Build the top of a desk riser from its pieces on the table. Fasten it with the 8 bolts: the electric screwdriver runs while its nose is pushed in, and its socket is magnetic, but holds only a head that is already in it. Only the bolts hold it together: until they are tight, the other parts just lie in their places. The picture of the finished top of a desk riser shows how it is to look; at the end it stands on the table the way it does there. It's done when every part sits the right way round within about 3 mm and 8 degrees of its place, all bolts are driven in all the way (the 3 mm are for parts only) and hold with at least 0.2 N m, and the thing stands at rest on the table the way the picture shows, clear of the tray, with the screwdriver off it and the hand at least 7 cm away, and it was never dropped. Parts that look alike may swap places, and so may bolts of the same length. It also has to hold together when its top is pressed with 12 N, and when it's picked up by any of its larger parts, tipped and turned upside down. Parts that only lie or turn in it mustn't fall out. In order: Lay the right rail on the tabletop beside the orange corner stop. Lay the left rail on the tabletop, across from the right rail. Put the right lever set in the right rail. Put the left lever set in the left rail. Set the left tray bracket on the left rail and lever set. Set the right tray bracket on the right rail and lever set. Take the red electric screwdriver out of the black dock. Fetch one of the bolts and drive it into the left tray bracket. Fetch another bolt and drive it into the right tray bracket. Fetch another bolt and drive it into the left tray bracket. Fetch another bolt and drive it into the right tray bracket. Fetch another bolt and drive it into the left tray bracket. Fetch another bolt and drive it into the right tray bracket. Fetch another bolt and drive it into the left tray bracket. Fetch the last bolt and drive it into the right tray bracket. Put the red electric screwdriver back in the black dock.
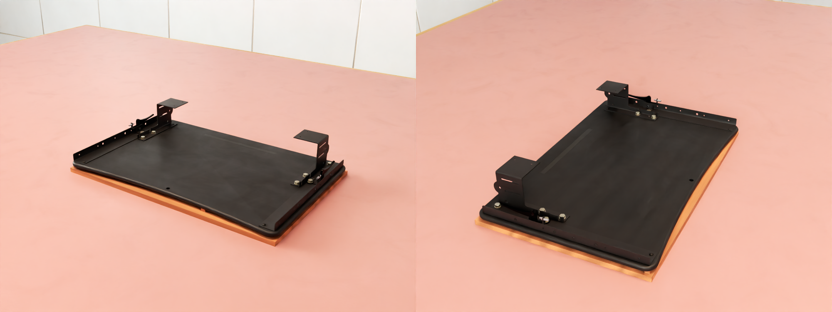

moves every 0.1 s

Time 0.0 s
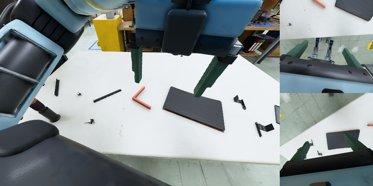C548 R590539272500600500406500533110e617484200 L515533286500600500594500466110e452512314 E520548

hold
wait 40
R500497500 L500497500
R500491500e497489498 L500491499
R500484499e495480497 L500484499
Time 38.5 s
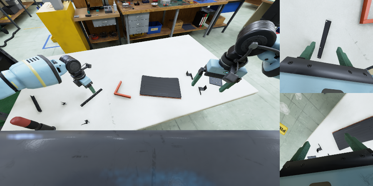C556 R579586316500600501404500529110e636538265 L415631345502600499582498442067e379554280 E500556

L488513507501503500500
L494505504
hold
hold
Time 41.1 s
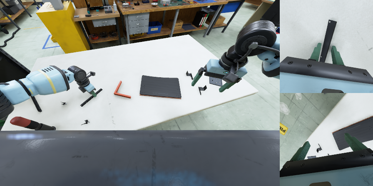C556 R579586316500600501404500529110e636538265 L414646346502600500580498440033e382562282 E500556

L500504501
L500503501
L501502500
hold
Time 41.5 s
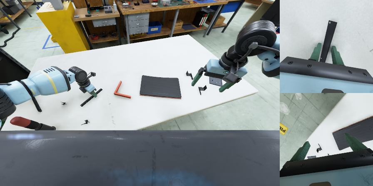C556 R579586316500600501404500529110e636538265 L415648346502600500580498440033e383562282 E500556

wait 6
L500502500
L500503500
hold
hold
hold
L500502500500500500495
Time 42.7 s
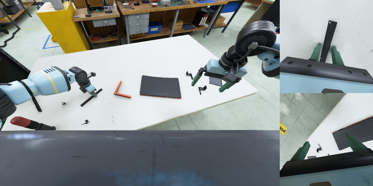C556 R579586316500600501404500529110e636538266 L414648346501600500580499440032e383562282 E500556

hold
L500502500500500499495
hold
L501502499499500500495
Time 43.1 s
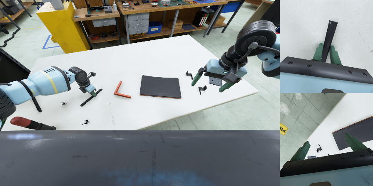C556 R579586316500600501404500529110e636538266 L414648346502600500580499440021e383563282 E500556

hold
L501502499500500499495
hold
L501502499500500500495
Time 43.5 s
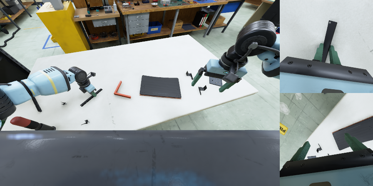C556 R579586316500600501404500529110e636538266 L414648346502600500580498440020e383563282 E500556

hold
hold
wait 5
L500500500
L500496499
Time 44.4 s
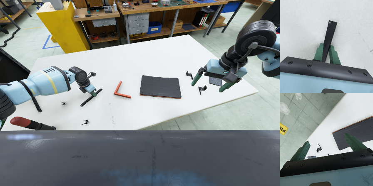C556 R579586316500600501404500529110e636538265 L414647346502600500580499440020e383562282 E500556

L500490499e498492500
L500482500500500500505
L500475500
L500470500499500500505
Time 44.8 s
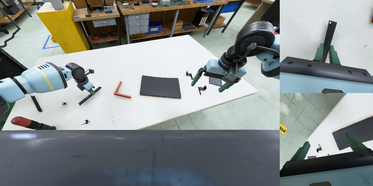C556 R579586317500600500404500529110e636538266 L414639346502600500580499440019e381559281 E500556

L499464501
L500466501
L500471500
L501479500
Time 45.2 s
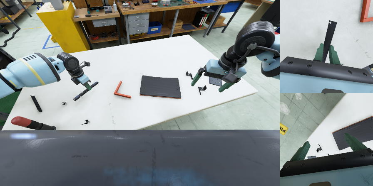C556 R579586317500600501404500529110e636538266 L414625346502600499580498440019e378553280 E500556

L501486500
L500494500e498494500
hold
L500500500
